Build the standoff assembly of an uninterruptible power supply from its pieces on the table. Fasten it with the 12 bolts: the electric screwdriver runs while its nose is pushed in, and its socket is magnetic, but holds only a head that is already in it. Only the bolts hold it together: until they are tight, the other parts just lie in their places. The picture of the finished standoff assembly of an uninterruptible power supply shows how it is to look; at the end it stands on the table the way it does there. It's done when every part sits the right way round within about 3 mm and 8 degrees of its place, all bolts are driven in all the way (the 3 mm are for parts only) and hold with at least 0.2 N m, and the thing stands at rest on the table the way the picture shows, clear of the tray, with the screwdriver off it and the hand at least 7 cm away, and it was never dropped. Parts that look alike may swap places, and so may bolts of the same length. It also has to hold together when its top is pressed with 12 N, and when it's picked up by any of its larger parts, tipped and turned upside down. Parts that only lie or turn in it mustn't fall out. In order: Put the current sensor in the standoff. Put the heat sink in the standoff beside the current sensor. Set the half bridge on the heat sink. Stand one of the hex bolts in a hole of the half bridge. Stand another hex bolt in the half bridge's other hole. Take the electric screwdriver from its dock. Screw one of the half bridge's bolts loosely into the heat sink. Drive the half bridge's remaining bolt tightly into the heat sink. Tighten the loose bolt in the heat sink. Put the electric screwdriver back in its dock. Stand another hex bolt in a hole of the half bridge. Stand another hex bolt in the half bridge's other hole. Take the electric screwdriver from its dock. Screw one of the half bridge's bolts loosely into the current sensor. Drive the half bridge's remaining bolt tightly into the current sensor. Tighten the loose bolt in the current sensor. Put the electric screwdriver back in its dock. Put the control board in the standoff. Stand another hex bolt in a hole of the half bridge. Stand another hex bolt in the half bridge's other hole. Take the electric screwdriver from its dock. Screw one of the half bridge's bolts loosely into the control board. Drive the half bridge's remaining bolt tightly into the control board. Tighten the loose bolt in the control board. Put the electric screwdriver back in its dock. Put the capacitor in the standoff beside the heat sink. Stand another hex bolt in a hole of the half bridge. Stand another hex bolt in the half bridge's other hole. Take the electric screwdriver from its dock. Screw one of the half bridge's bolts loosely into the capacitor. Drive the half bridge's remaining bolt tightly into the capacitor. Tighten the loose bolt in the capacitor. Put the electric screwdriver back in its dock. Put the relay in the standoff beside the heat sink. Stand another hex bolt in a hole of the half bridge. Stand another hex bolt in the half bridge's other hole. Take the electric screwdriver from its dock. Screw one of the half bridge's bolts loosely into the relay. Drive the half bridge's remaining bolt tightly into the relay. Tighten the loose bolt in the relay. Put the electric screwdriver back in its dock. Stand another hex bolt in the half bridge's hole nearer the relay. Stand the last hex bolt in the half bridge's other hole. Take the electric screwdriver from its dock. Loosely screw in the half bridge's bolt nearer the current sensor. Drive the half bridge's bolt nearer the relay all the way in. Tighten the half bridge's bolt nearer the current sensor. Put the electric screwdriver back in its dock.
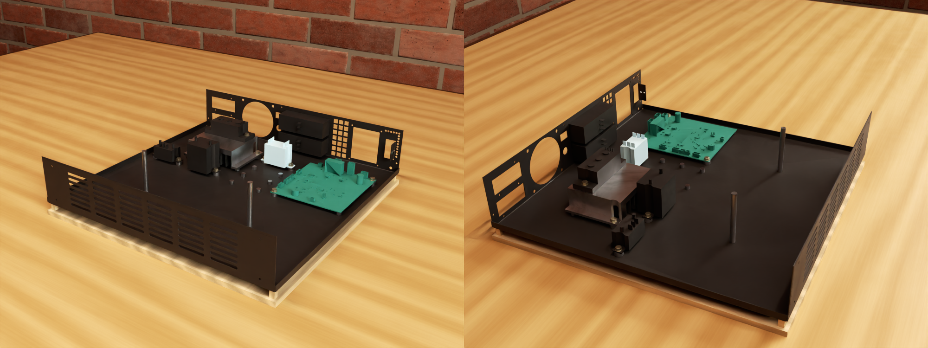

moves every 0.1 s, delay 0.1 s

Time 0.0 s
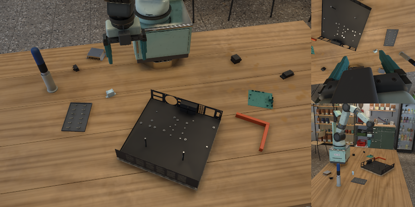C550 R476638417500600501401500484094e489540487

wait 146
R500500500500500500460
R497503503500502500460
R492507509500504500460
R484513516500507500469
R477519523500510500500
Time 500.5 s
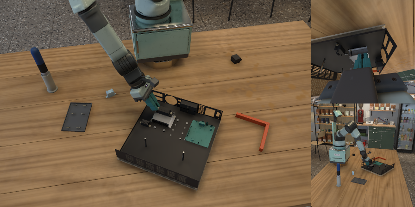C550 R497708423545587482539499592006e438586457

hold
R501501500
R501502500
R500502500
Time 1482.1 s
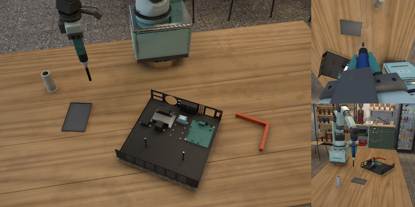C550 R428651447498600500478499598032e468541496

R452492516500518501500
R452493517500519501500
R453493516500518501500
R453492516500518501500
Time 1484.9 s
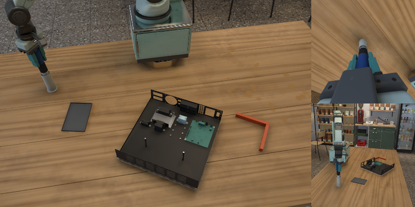C550 R378681464497600502543499590032e432565489

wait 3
R500501499499500499526
hold
R500501499500500500500
R500500500
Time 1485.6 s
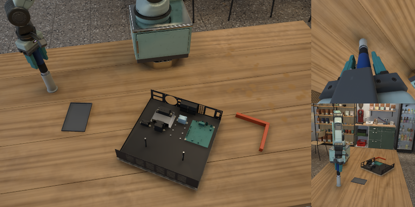C550 R378682464498600502543499590057e432566489

hold
R500497501
R500493500e501496506
R500487500
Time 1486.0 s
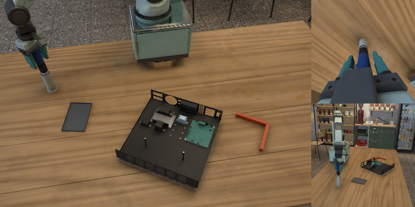C550 R378681464498600502543499590058e432565489

R499482501
R500470500
R500460500
R500459500
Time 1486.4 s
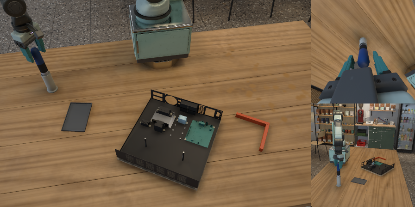C550 R378670464497600502543499590058e435561491

R500463501
R500473500
R500482500
R501490500
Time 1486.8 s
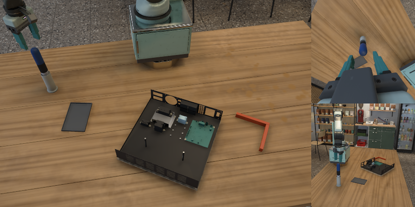C550 R378656464498600502543499590058e442555494

hold
hold
hold
hold
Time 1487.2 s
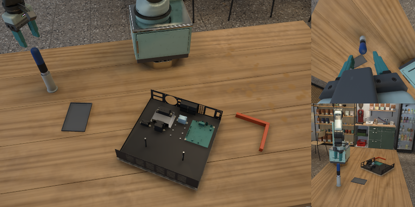C550 R378654464498600502543499590058e443554494

hold
hold
hold
hold
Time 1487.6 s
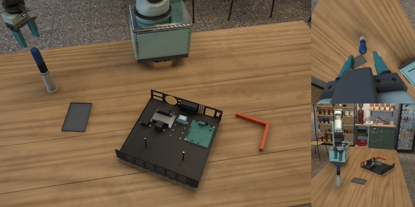C550 R378654464498600502543499590058e443554494

hold
hold
hold
hold
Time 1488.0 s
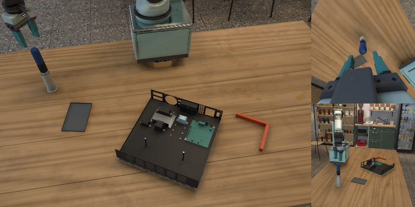C550 R378654464498600502543499590058e443554494

done
